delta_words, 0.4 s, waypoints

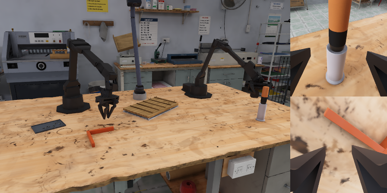R -193 401 972, -15 98 -12, -43 -17 -89, 30. L 674 333 1167, -25 34 -91, -96 -1 27, 63. Camera 1230, 0 29 96, 100 -1 0

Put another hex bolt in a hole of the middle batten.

R left 113 down 7 near 9 tipaway 8 cw 10 tipleft 9 open 3 L right 0 tipaway 0
